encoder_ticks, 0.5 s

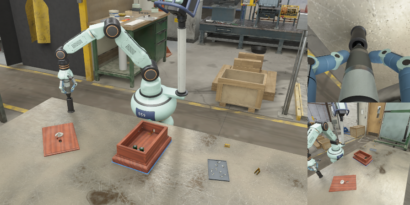R joints 59 27 90 12 58 -5, 263 -450 153, 0 2 -100, 49 -87 -1, 29, tips 0 -24 145, 20 13 145, -17 9 144. Torso joints 180. Base. Camera 1560 698 907, -82 -34 -45, -39 92 2
2724,2353,3077,2180,2709,1993,29,0,-24,145,20,13,145,-17,9,144,180,0,0,2048

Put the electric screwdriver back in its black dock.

2721,2366,3089,2183,2683,1990,14,0,-12,140,5,3,138,-4,2,137,180,0,0,2048
